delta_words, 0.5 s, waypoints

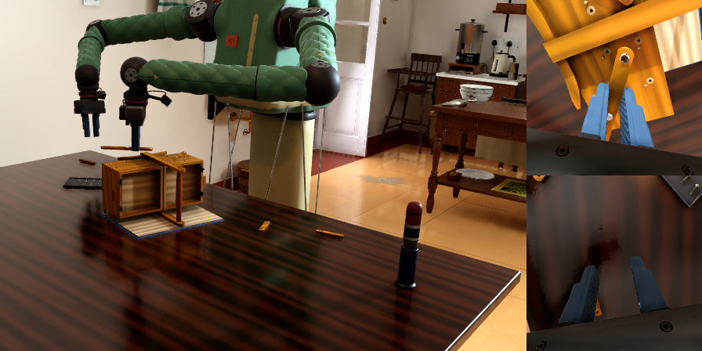R -597 501 2233, 11 97 -22, -50 -14 -85, 34. L -342 421 1746, -2 100 5, 10 5 -99, 13. Camera 631, 1 27 96, 100 -5 0

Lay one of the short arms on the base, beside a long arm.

R left 14 down 68 away 59 tipaway 13 cw 2 tipleft 6 L right 10 down 24 near 11 tipnear 3 cw 2 tipright 1 close 13
